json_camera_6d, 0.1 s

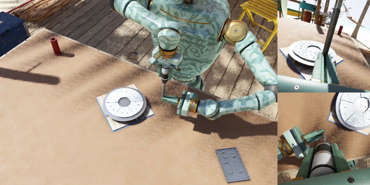R 111 -72 1019, 1 67 75, -87 -37 34, 33. L 120 27 1124, -93 -23 30, 37 -69 62, 2. Base. Camera 976, 0 -66 -75
{"right": {"position": [0.111, -0.072, 1.019], "rotation": [-0.501, 0.648, -0.574, -0.865, -0.369, 0.339], "gripper": 0.033}, "left": {"position": [0.120, 0.027, 1.124], "rotation": [-0.064, -0.681, -0.729, 0.372, -0.695, 0.616], "gripper": 0.002}, "base": [0.000, 0.000, 0.000]}

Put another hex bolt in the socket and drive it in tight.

{"right": {"position": [0.111, -0.072, 1.019], "rotation": [-0.501, 0.647, -0.575, -0.865, -0.370, 0.338], "gripper": 0.023}, "left": {"position": [0.120, 0.026, 1.124], "rotation": [-0.063, -0.681, -0.729, 0.372, -0.694, 0.616], "gripper": 0.006}, "base": [0.000, 0.000, 0.000]}
